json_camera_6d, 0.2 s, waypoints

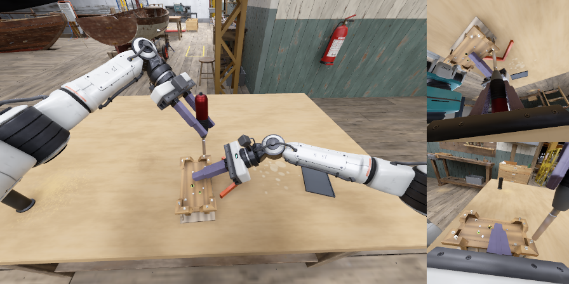R -55 115 506, -89 38 26, -9 -68 73, 0. L -21 -44 465, 64 74 22, 47 -60 64, 36. Base. Camera 1276, 0 -73 -68
{"right": {"position": [-0.055, 0.115, 0.506], "rotation": [-0.455, -0.621, -0.638, -0.086, -0.683, 0.725], "gripper": 0.000}, "left": {"position": [-0.021, -0.044, 0.465], "rotation": [-0.609, 0.307, 0.731, 0.471, -0.602, 0.645], "gripper": 0.036}, "base": [0.000, 0.000, 0.000]}

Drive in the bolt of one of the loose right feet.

{"right": {"position": [-0.054, 0.119, 0.510], "rotation": [-0.467, -0.617, -0.633, -0.087, -0.680, 0.728], "gripper": 0.000}, "left": {"position": [-0.021, -0.046, 0.464], "rotation": [-0.608, 0.308, 0.732, 0.471, -0.602, 0.645], "gripper": 0.000}, "base": [0.000, 0.000, 0.000]}
